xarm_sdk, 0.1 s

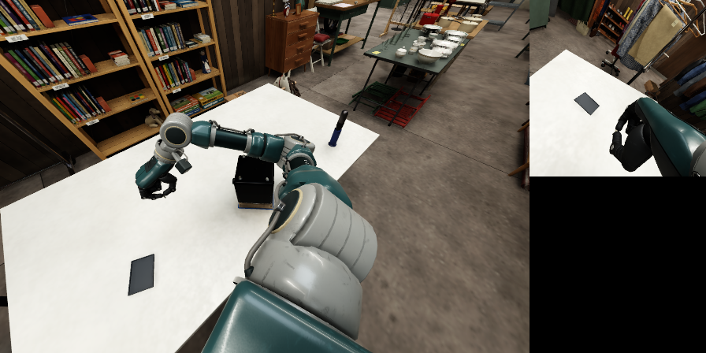R 485 -189 255, 3 7 -100, 56 83 8, 0, tips 18 38 106, 19 54 108, 7 44 69, -10 41 61, -22 40 55. Base. Head -64 52. Camera 86 -72 715, 27 -55 -79, -90 -44 0
arm.set_servo_cartesian([484.6, -189.0, 255.4, 175.7, -0.9, 146.0])
arm.set_gripper_position(0)
arm.move_thumb(17.8, 37.5, 106.3)
arm.move_index(18.8, 53.8, 107.8)
arm.move_middle(6.8, 44.1, 68.7)
arm.move_ring(-9.7, 40.7, 61.3)
arm.move_little(-21.5, 40.1, 55.2)
base.move(0.0, 0.0, 0.0)
head.move(-63.8, 52.1)

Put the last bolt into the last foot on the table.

arm.set_servo_cartesian([482.8, -209.9, 268.8, 176.0, -3.9, 137.0])
arm.move_thumb(18.0, 38.6, 106.0)
arm.move_index(18.9, 52.4, 106.9)
arm.move_middle(6.7, 44.2, 68.2)
arm.move_ring(-9.8, 40.7, 61.4)
arm.move_little(-21.2, 39.9, 54.4)
